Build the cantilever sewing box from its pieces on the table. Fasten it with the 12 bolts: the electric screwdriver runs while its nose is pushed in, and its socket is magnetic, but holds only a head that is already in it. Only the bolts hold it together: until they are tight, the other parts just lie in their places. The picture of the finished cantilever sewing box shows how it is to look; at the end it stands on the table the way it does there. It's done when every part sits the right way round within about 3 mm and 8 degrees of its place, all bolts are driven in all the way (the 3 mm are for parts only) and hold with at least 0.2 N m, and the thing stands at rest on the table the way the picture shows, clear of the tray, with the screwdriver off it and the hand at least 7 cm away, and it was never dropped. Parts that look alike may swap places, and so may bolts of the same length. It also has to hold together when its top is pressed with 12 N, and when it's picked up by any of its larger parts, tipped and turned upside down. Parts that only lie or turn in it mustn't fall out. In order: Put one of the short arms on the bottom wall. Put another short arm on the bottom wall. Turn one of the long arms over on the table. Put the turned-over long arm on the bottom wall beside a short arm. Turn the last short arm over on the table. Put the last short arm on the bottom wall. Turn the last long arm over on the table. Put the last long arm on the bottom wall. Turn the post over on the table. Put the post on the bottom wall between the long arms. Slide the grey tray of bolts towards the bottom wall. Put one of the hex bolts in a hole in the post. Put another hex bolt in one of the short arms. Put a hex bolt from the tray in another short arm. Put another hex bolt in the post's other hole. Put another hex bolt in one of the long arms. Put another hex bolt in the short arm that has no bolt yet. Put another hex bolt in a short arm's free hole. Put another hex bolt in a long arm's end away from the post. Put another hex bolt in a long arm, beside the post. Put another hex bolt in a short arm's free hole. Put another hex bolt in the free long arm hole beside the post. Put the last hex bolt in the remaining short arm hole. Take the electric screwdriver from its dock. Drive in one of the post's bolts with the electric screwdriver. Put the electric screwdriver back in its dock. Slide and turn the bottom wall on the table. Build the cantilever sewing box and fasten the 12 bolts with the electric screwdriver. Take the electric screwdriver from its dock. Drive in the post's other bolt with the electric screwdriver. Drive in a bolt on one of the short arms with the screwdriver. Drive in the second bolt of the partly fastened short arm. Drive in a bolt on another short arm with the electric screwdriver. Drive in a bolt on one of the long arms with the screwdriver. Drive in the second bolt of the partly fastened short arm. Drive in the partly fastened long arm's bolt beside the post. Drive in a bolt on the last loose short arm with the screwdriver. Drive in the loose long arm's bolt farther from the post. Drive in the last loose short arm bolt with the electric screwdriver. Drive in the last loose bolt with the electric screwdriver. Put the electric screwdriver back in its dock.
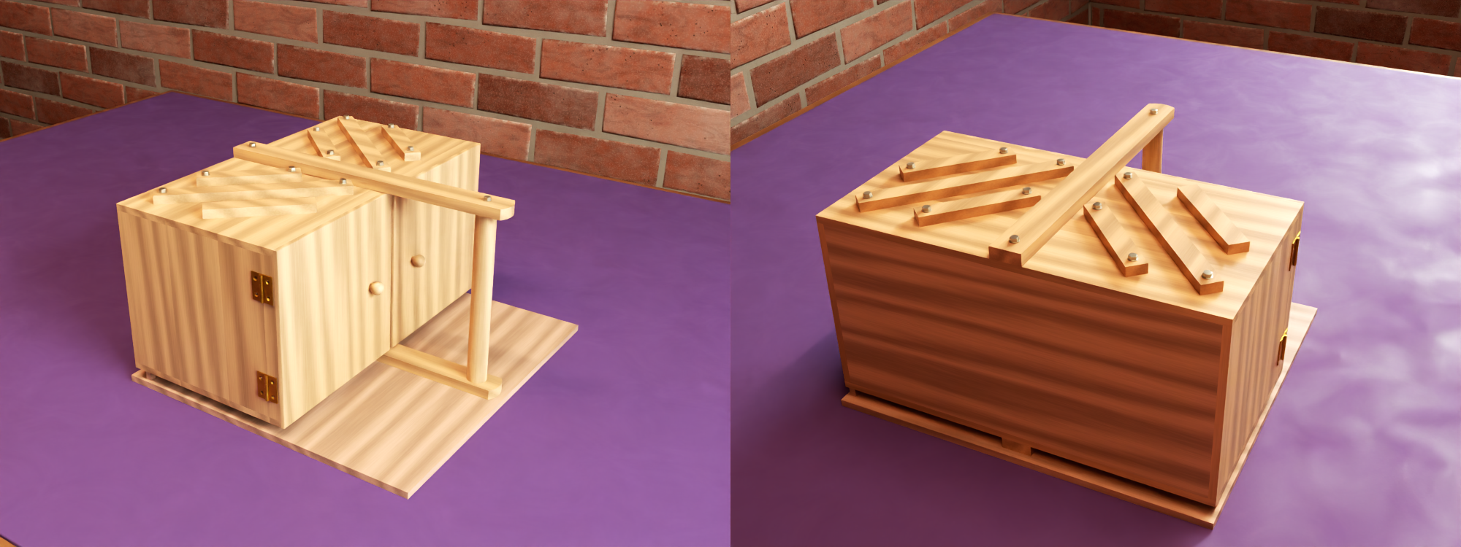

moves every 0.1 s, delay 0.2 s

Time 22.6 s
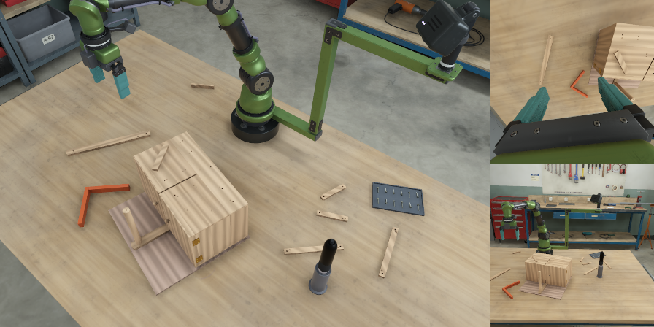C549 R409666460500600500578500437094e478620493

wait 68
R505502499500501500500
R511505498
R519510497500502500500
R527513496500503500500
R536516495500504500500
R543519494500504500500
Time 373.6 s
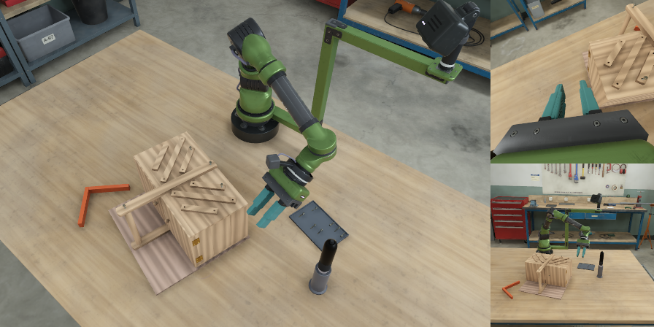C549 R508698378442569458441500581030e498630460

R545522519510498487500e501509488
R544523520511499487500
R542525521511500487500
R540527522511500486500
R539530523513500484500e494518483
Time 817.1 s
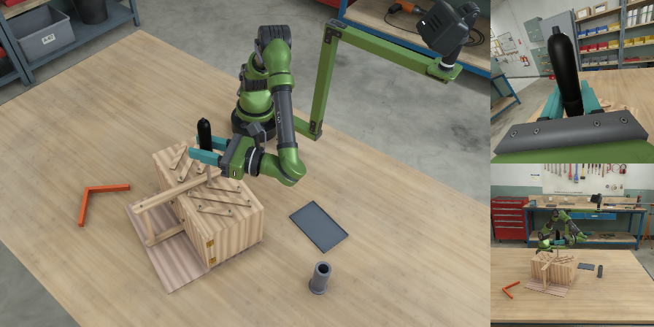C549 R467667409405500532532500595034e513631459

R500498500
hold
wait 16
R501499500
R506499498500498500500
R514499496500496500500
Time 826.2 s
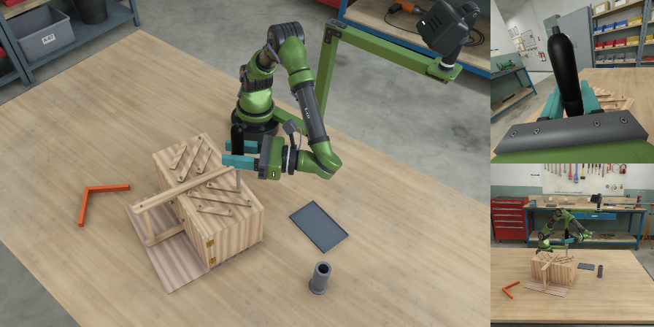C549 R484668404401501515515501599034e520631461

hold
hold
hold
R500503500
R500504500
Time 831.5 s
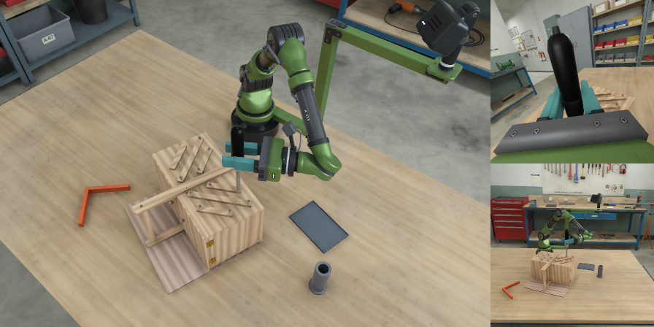C549 R484670404401501514514501599034e520631460

hold
hold
hold
hold
hold
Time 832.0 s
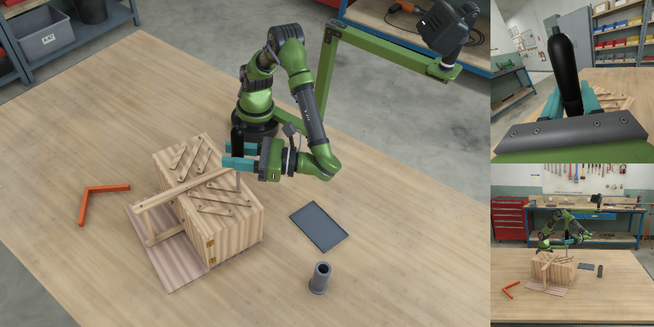C549 R484670404401501515515500599034e520632460

hold
R501504501
hold
hold
R500504500500501500500
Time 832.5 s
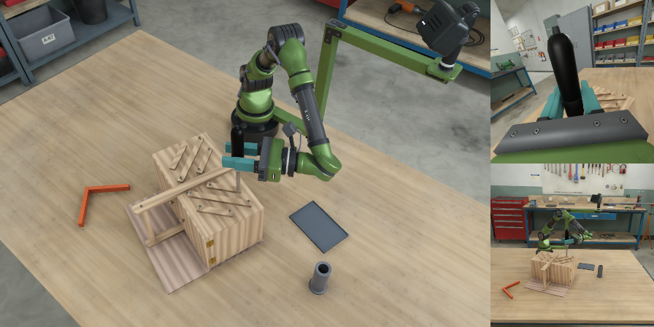C549 R484670404401500514514500599034e520632460

hold
hold
hold
hold
hold
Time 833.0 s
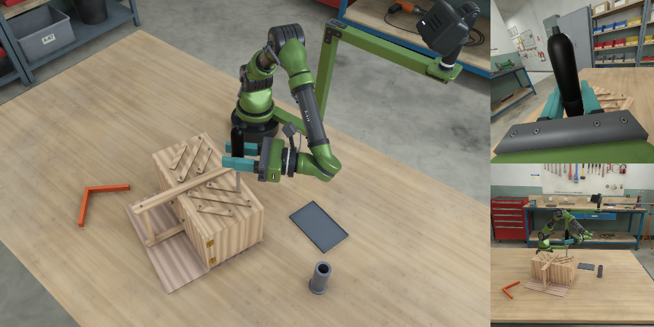C549 R484670404401500515515500599034e521632460

hold
hold
hold
R501503501
R501500501
R500496500
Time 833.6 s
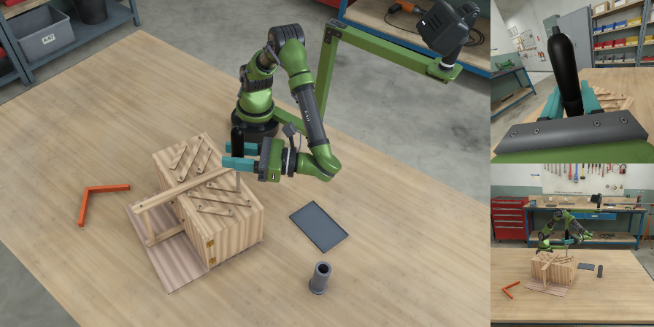C549 R484670404401500515515500599034e521632460

R500492500
R500490500
R500489500
R500493500
R500496500
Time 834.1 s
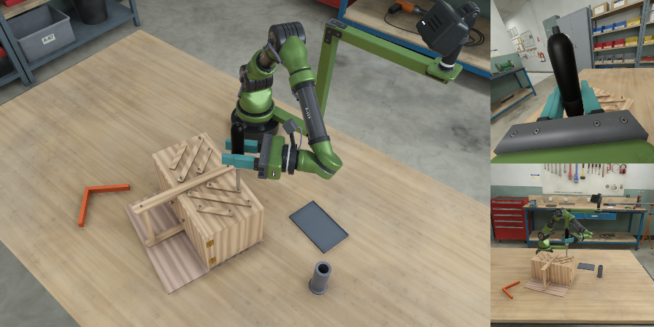C549 R484666404401500515515500599034e521631462

hold
hold
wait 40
R499499497
R497498491
R495498483
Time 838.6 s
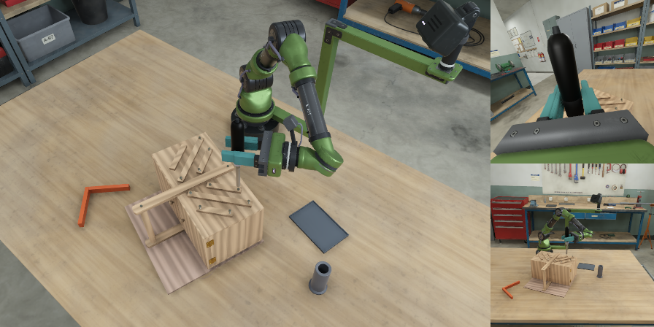C549 R485665404401500515515500599034e521631462

R493498475
R492499471
R493500471
R495501477
R497501485
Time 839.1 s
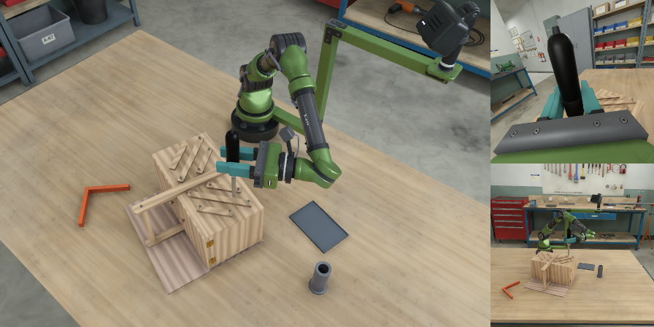C549 R481664393401501516516500599034e522638453

R498501492
hold
hold
hold
hold
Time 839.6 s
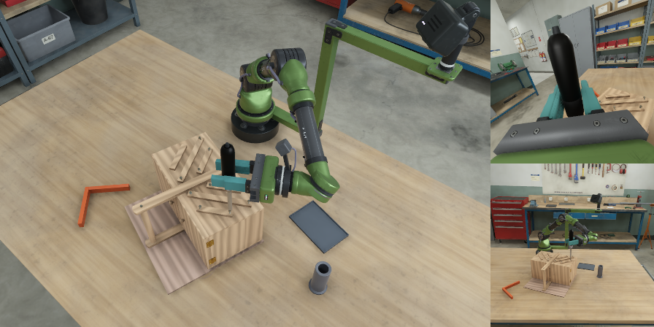C549 R480665387401500515515500599034e522641450

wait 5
R499500499
hold
R499501499
R499502499
R499502499e495500498
R500502499
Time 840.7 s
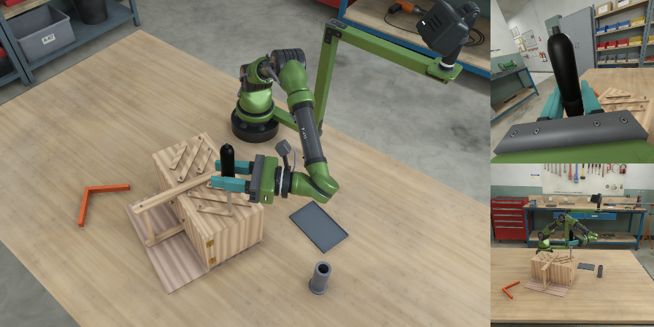C549 R480665386401500515515500599034e522641450

R500502500
R500502500
R500502500
R500502500
R500504501
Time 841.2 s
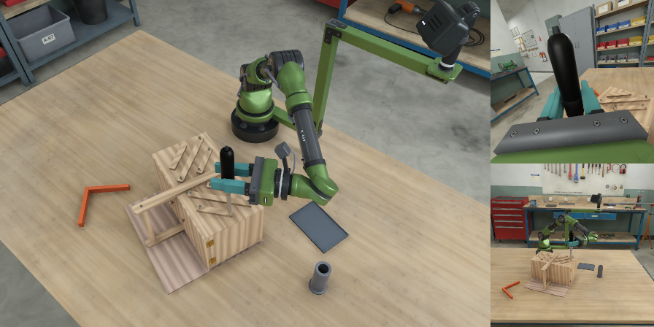C549 R480667386401500515515501599034e520642449

hold
R500504501
hold
hold
hold
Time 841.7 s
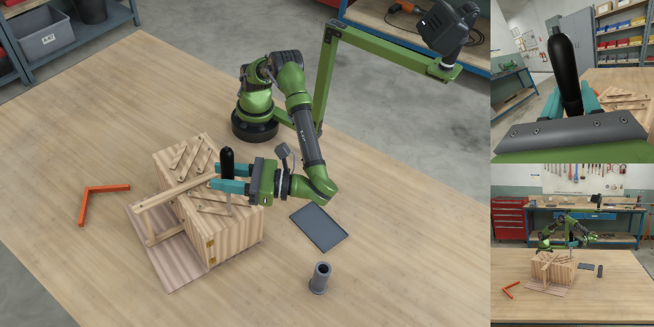C549 R479667386401500515515501599034e520642449

hold
hold
hold
hold
hold
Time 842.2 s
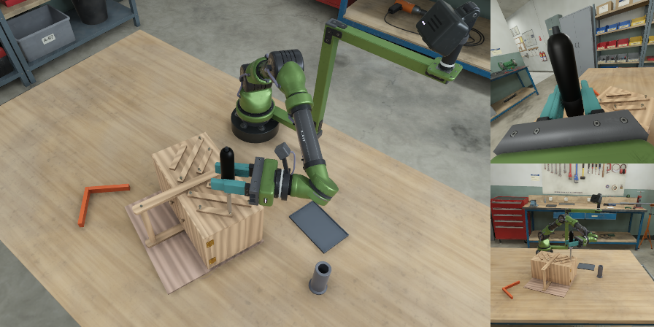C549 R480667386401501515515500599034e520642449

hold
hold
R500503500
hold
R500504500
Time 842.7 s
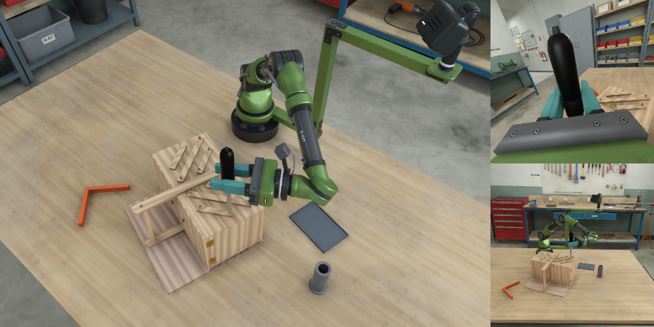C549 R480667386401501515515500599034e520642449

R500506501
R500506501
R500506501
R500505500
hold
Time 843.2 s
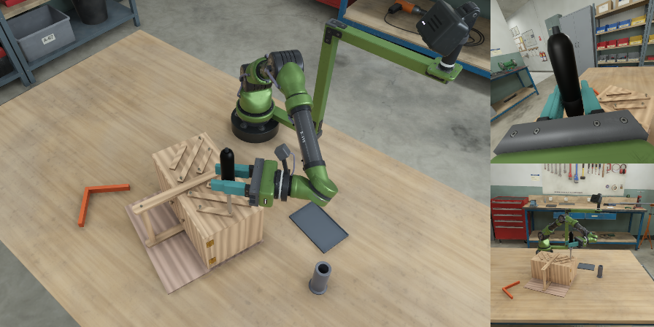C549 R480668386401501515515500599034e520642449

R500505500
hold
hold
hold
hold
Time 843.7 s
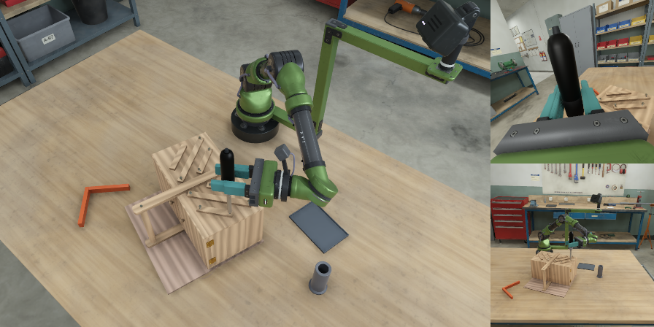C549 R480668386401501515515500599034e520642449

hold
hold
hold
hold
R500505500
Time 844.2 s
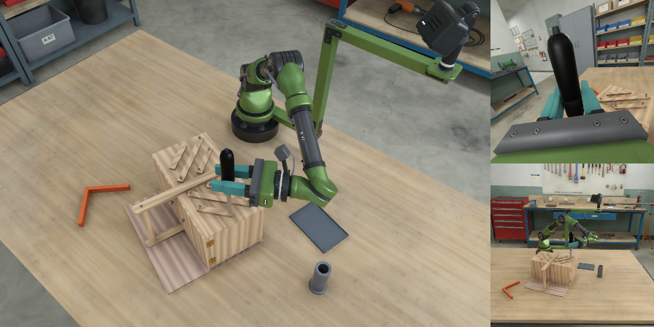C549 R480669386401501515515500599034e520642449

hold
hold
hold
hold
hold
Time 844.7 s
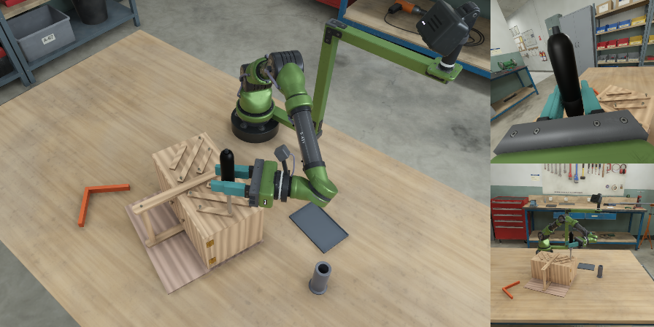C549 R480669386401501515515500599034e520642449

R500504501
hold
hold
R501504501
hold
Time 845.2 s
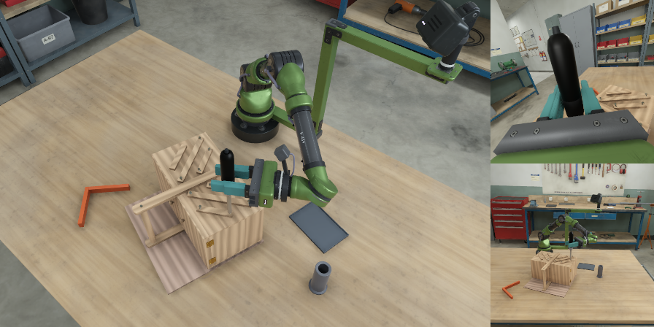C549 R480669386401501515515500599034e520642449

hold
R500505500500500500500
hold
hold
hold
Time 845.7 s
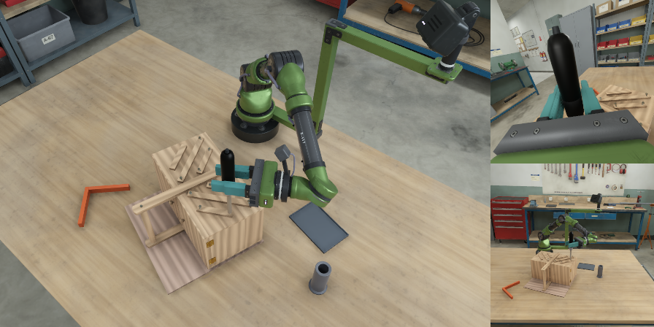C549 R480669386401500515515500599034e520642449

hold
hold
hold
hold
hold
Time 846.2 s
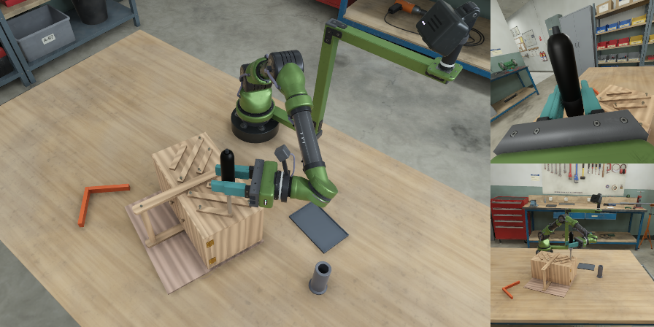C549 R480669386401500515515501599034e520642449

R500505500
hold
hold
hold
hold
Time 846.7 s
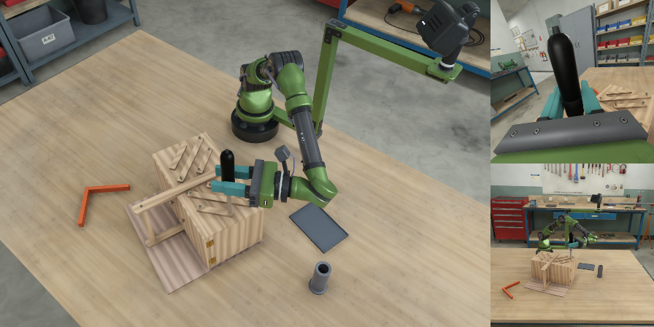C549 R480669386401500515515500599034e520642449

hold
R501504500
hold
R501504501
hold
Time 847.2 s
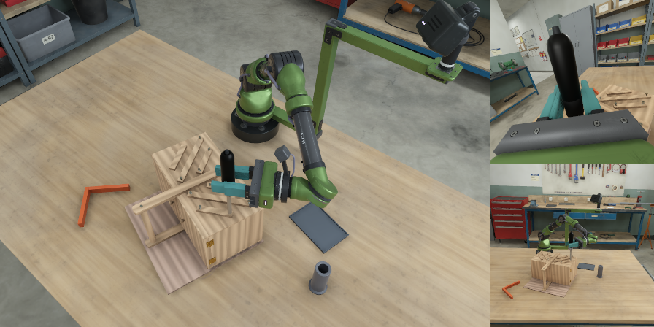C549 R480669386401500515515500599034e520642449

R500505500
R500505500
hold
hold
hold
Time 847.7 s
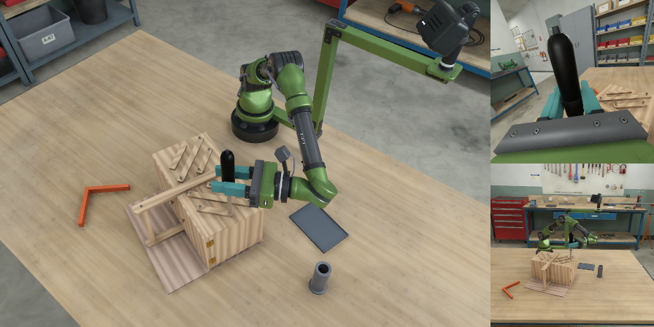C549 R480670386401500515515500599034e520642449

hold
hold
hold
hold
R500505501
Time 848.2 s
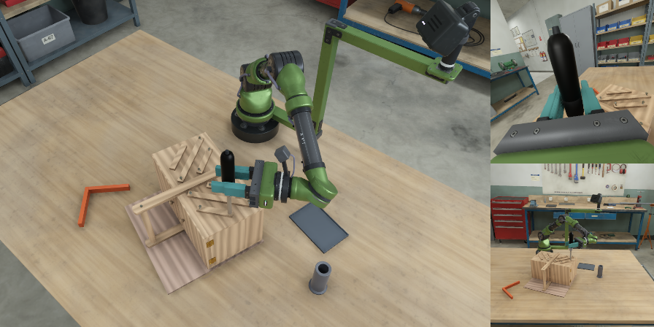C549 R480670386401500515515501599034e520642449

hold
hold
hold
hold
hold
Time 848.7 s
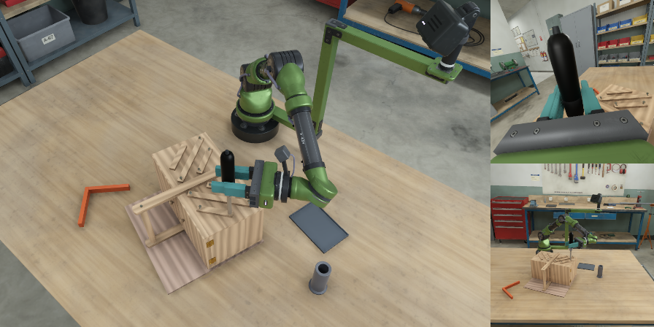C549 R480670386401500514514501599034e520642449

hold
hold
hold
hold
hold
R500505500
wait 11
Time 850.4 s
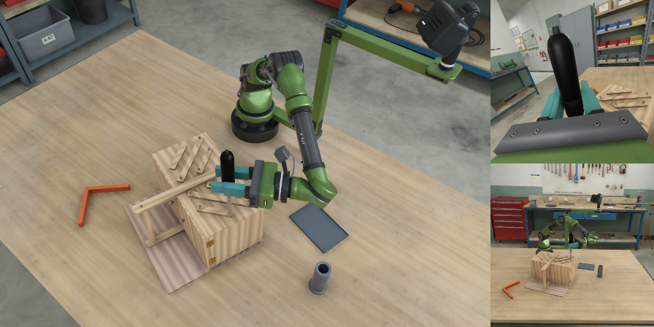C549 R480670386401501515515500599034e520642449

hold
R500504500
R500501500
R500497500
R500492501
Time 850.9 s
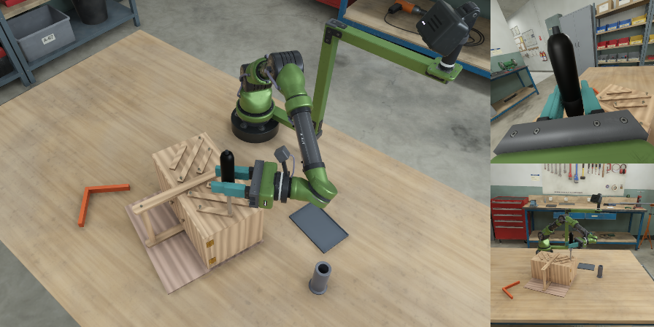C549 R480670386401501515515500599034e520642449

R501489501
R500487500
R500492500
hold
hold
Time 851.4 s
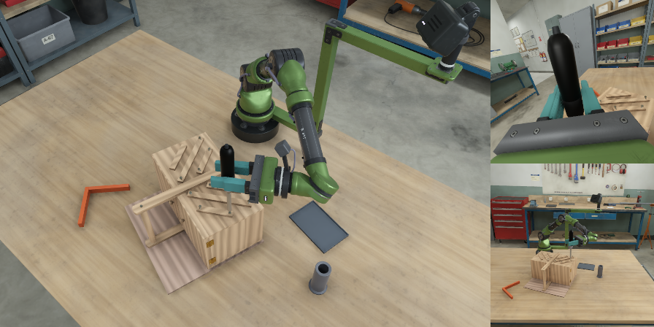C549 R480665387401500515515501599034e521641450

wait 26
R501499500
R504499502500498500500
R508499504500496500500
R514498506500494500500
R518498508500493500500
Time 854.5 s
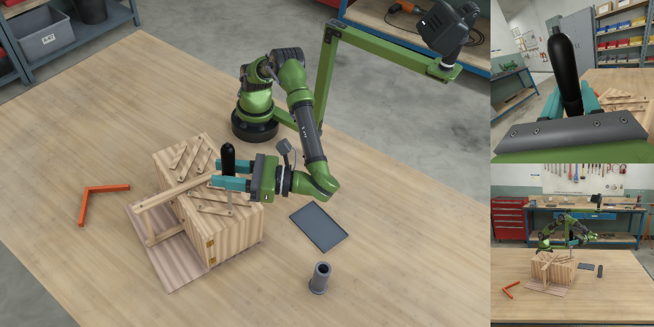C549 R481665387401500513513501599034e521639452

R519498510500492500500
R517500510500493500500
R512501507500495500500e497492508
R507501504500497499500
R502500502
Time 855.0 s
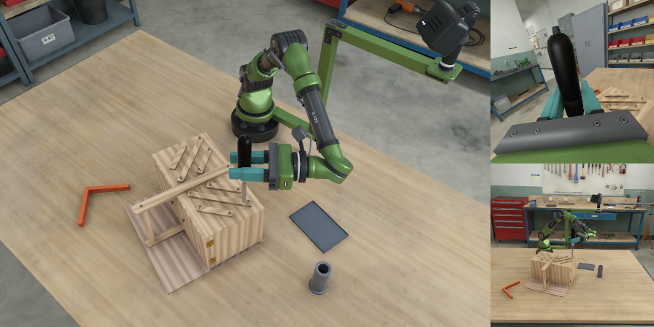C549 R489664391400500501501501600034e522634458

R500499500500500500500
hold
R500500500
hold
hold
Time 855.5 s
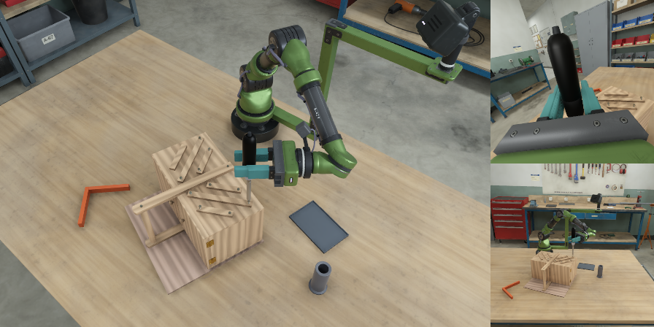C549 R491665393400500498498501600034e521633459

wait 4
R500500500
R500501500
R500502500
R500503500
R500503500
R500502500
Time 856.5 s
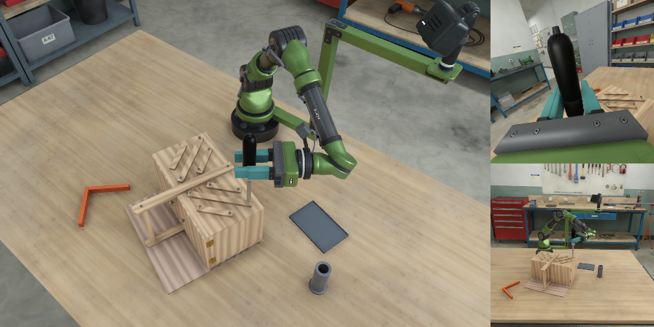C549 R491666393400500498498501600034e521633459

R499502500
R500501500
R501500500
R501501500
R501501500
